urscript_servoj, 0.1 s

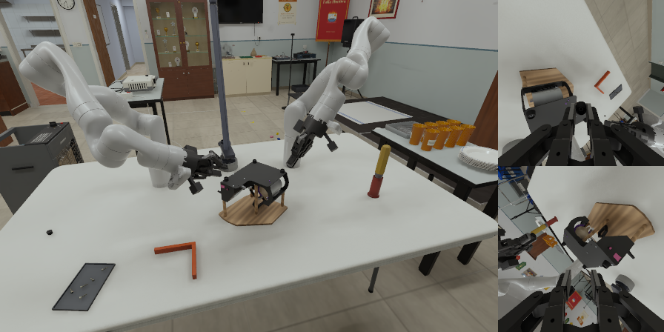R joints -33 50 -54 95 -22 64 -14, 445 -103 1009, -32 80 -51, -38 -60 -70, 30. L joints -47 40 -79 105 13 44 110, 477 139 1028, 12 -58 -81, 62 -59 51, 15. Camera 1146 -181 1410, -85 22 -49, 25 97 -1
servoj([-0.5825, 0.8762, -0.9447, 1.6511, -0.3830, 1.1252, -0.2414]) # right
rq_move(165) # right
servoj([-0.8246, 0.6937, -1.3838, 1.8385, 0.2343, 0.7675, 1.9219]) # left
rq_move(210) # left

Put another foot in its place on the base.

servoj([-0.7115, 0.7947, -0.9418, 1.7508, -0.3367, 1.0948, -0.1437]) # right
servoj([-0.7523, 0.6611, -1.3700, 1.8189, 0.2997, 0.8123, 1.9618]) # left
rq_move(254) # left
